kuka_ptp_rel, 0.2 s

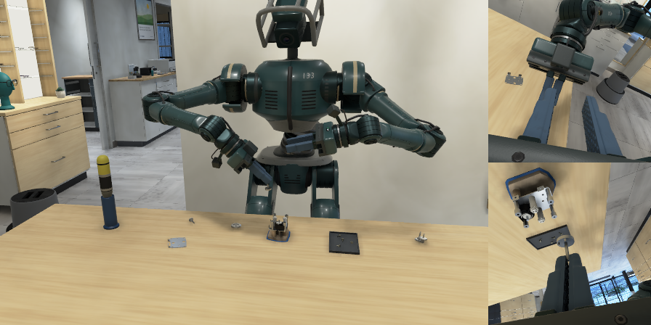R joints 82 43 -91 100 -62 51 137, 452 -37 162, -7 71 -70, -99 2 12, 2. L joints 49 43 -48 105 -57 53 -45, 444 30 260, -2 -97 -22, -97 -3 22, 30. Torso joints 360. Base. Camera 1528 118 530, -94 -19 -28, -19 98 -3

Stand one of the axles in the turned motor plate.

R: PTP_REL {A1 -0.25, A2 -6.16, A3 -2.39, A4 -3.62, A5 -4.53, A6 1.04, A7 -3.46}
R: GRIP(0.0)
L: PTP_REL {A1 -0.02, A2 0.12, A3 0.11, A4 0.02, A5 0.12, A6 0.10, A7 -0.03}
